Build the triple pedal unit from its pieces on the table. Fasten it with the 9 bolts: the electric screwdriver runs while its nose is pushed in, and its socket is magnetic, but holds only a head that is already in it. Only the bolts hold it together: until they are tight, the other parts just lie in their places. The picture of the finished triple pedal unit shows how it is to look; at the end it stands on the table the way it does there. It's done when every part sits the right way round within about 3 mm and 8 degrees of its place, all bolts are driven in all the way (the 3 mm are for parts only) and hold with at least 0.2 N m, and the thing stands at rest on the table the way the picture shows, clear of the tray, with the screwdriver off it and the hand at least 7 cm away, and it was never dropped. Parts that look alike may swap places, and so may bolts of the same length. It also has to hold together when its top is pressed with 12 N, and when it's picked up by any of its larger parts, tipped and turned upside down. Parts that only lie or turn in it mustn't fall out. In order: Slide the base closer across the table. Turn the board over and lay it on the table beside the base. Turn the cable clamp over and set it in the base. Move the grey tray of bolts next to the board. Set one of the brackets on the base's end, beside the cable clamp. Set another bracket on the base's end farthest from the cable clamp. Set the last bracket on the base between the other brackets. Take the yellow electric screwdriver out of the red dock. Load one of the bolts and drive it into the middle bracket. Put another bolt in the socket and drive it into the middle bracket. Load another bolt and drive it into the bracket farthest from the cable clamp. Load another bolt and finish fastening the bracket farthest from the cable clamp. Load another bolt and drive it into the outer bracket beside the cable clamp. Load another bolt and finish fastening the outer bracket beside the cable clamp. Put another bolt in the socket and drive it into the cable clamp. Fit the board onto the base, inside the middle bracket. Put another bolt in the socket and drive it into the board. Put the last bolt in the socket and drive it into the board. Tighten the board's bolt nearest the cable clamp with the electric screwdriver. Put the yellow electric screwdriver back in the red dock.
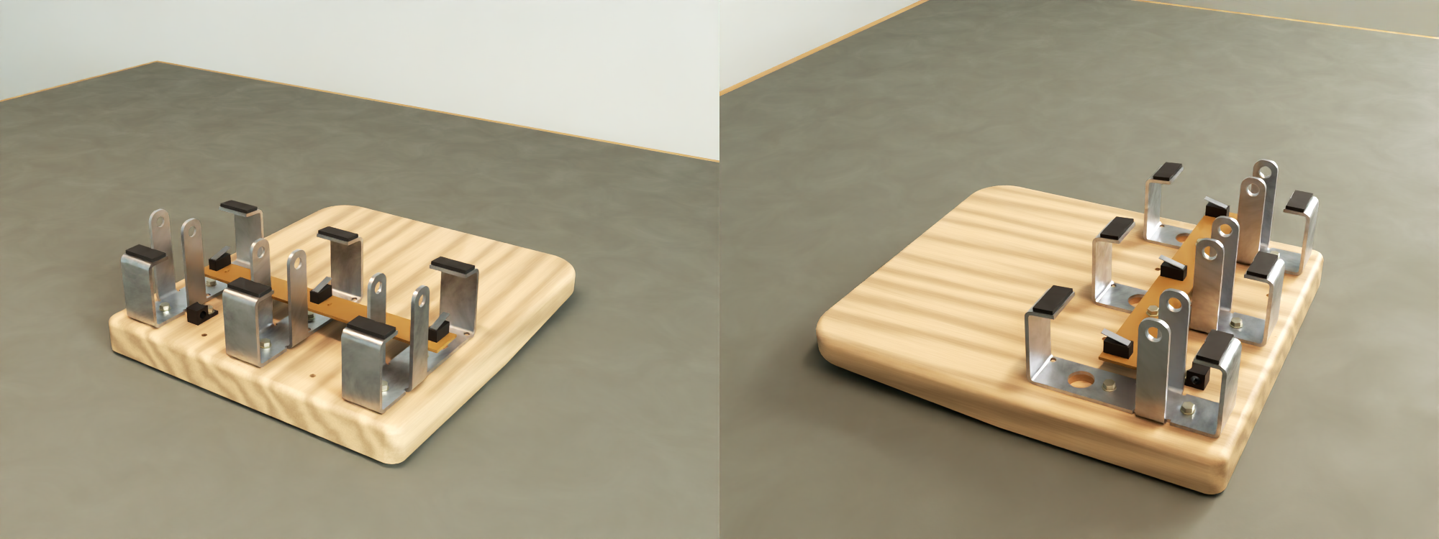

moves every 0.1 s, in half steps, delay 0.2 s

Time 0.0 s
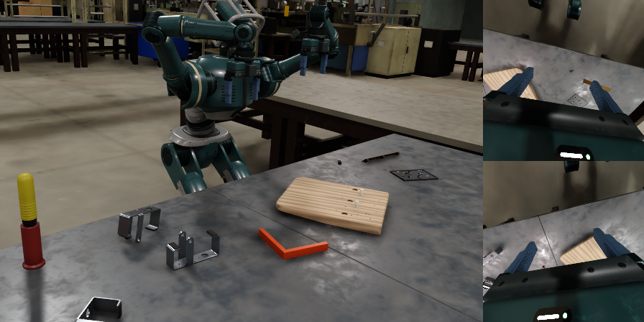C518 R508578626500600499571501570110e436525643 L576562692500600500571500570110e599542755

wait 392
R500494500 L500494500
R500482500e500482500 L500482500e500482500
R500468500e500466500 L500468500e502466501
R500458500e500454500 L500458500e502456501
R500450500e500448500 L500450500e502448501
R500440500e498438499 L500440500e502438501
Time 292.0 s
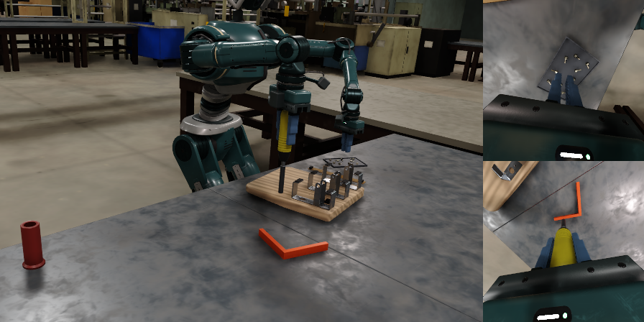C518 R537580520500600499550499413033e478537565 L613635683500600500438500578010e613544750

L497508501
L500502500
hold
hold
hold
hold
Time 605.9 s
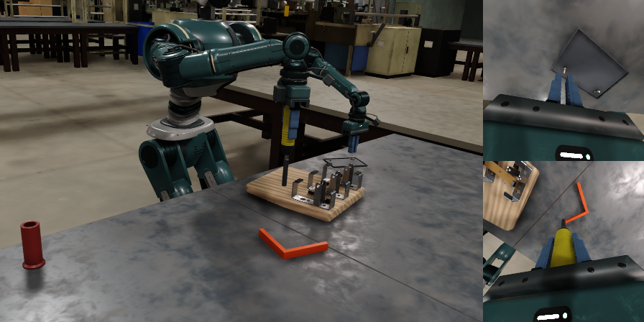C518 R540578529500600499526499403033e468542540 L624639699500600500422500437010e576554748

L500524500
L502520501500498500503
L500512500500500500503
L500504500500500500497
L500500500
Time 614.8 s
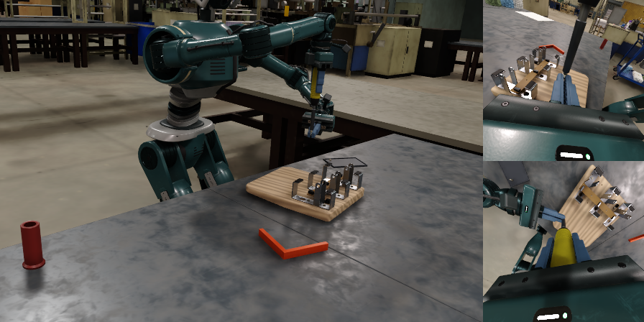C518 R571568634500600500525501403033e517527581 L570606633466523409406499535003e567576752

R500500500
R498500503
R494500501
R494502498
R498502496
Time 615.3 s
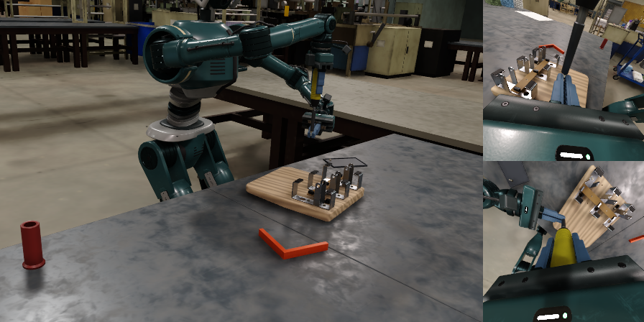C518 R571569634500600500525500403033e517527582 L570606633466523409406499535003e567576752

R502502497
R503504499
R501508503
R500510504
R500510504
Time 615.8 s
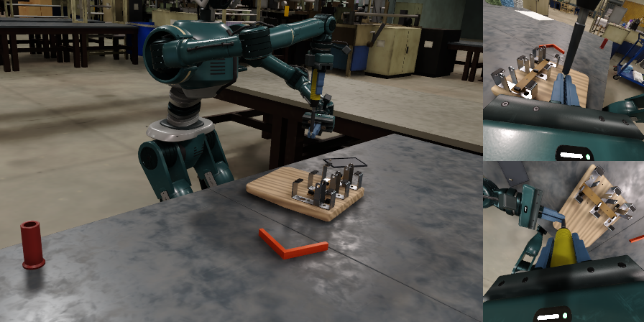C518 R571569633499600501525501403033e517527581 L570606633466523409406499535003e567576752

R501510503
R501510503
hold
R501504503
R500498500
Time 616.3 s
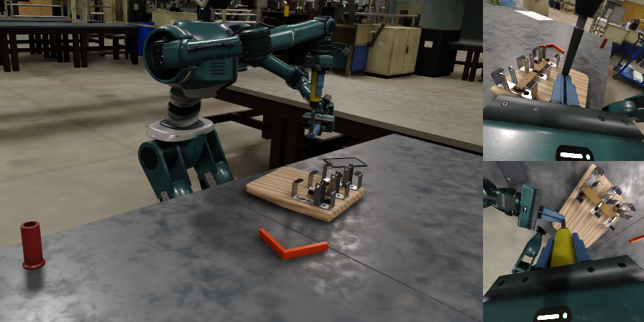C518 R571571634499600500525500403033e517528582 L570606633466523409406499535002e567576752

R498494499 L500496500497500501500
R498496499 L500496500
hold
R500500500
hold
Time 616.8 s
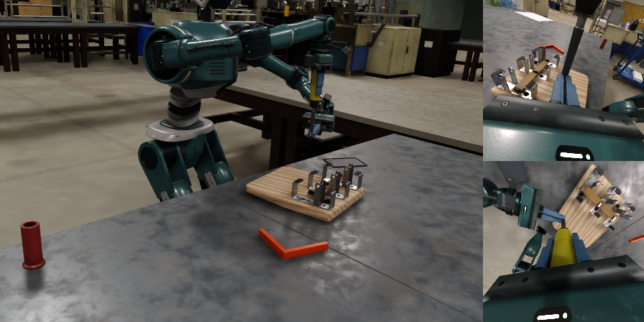C518 R571570634500600500525500403033e517527581 L570606633465523409406499535003e567576752

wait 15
L500500500500500500514
L500500500500500500507
hold
hold
hold
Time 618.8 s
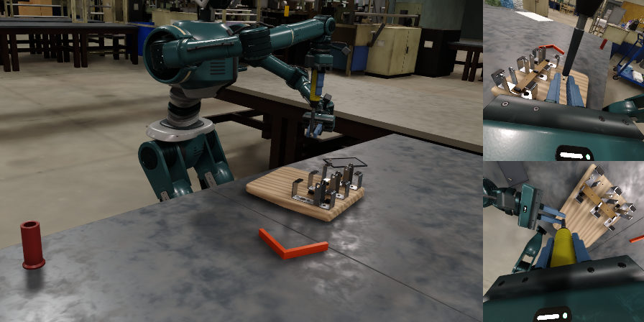C518 R571570634500600500525501403033e517528581 L570606633465523409406499535009e567576752

R501496498 L503500507
L506500516503500499500
R501496487 L516506534510500495500
R502500471 L526514552520500491500
R503512447 L535528568534500488500
R504526424 L541544577547500483500e505436525
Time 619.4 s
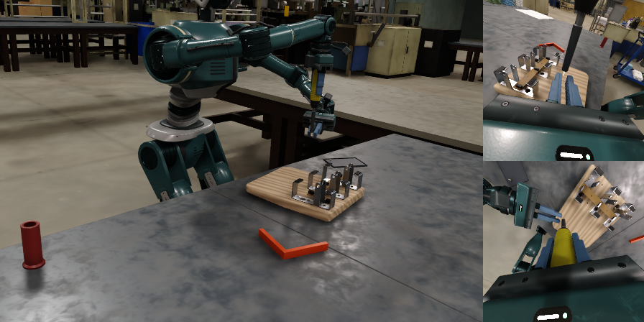C518 R571570632500600500525501403033e517528581 L572606637466526410406499535009e567574755

R506532409 L546552584554500480500
R507534404 L548554588557500478500
R509536406 L550554592560500477500
R508534407 L553550591560500477500
R508534407 L555548592560500477500
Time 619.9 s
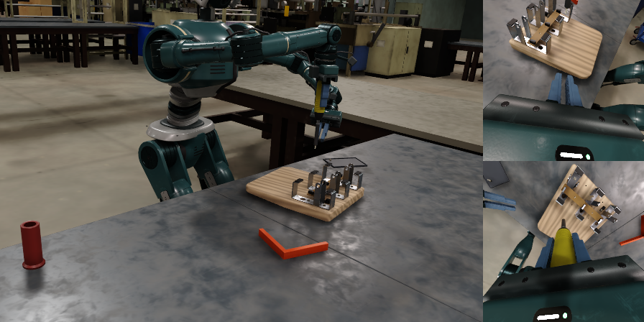C518 R573577612500600501525501403033e511532569 L583617658473565429406500535009e567559761

R508536407 L553548594560500477500
R508542422 L551548590559500479500
R506544439 L546548584555500481500
R504538464 L535546568544500483500e516502479
R500526486 L522542547532500487500
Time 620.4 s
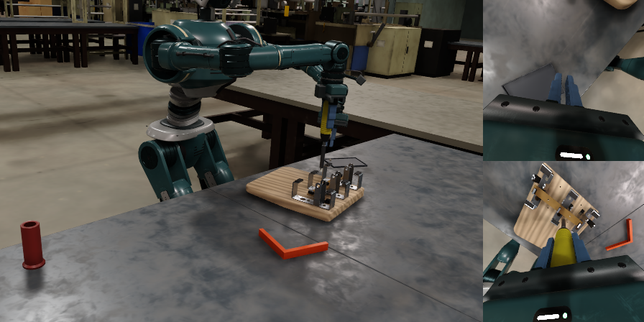C518 R575587588499600501525501403033e504538561 L597630682491596475406500534009e569556760

R499514497 L511528526517500492500
R498504499 L502516511507500497500
L499508502
hold
hold
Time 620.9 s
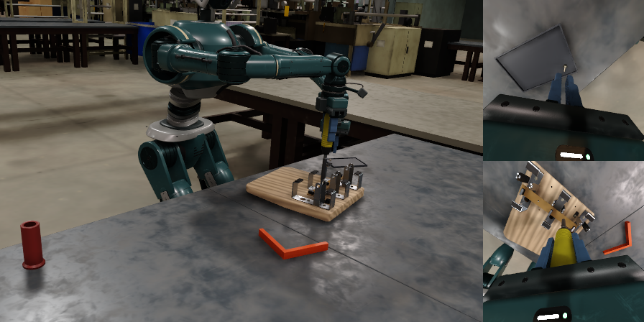C518 R575594583500600500525500403033e503542559 L603639694501600500406501534009e572557756

hold
hold
hold
hold
hold
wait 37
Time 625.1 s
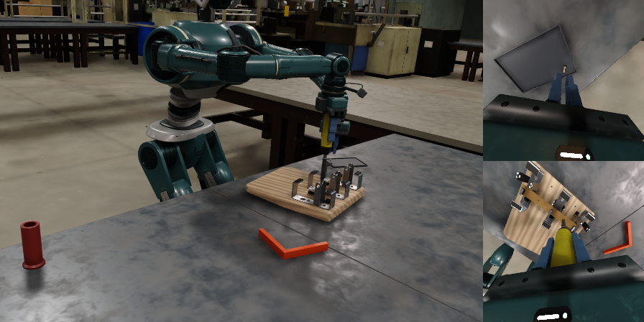C518 R575594583500600500525500403033e503542559 L603639694501600500406501534009e572557756

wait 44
R499502502 L500502500500498500500
R497506501 L498506499500494500500
R496510502 L498516499502490501500
R496512502 L498524499502490501500
R497512501 L498524499500494500500
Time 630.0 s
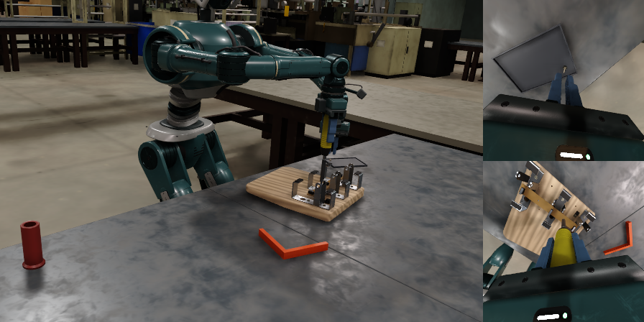C518 R575595583500600500525500403033e503542559 L603640694501600500405501532009e572557756

R498510499 L498522499500498500503
R498508499 L500514500500500500503
R500506500 L500506500500500500496
R500504500
R501504503
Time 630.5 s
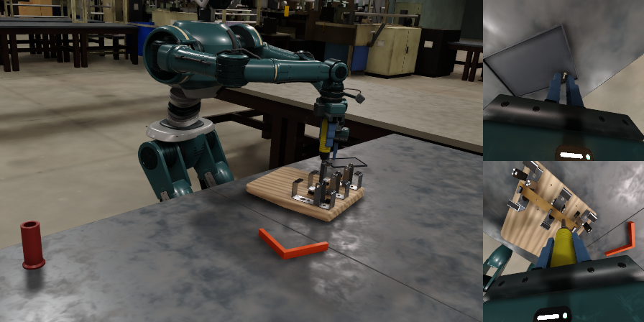C518 R574598583500600500525500403033e503544559 L602646693500600500404500527008e572560754

L498500499
hold
L498500496
L499500494
L499500494
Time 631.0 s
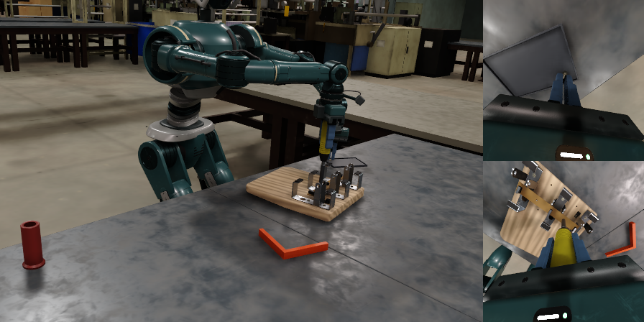C518 R575599583500600500525500403033e503544559 L602646693500600500404500527006e573560754

L498500492
L497504491
L498506492
L499506494
hold
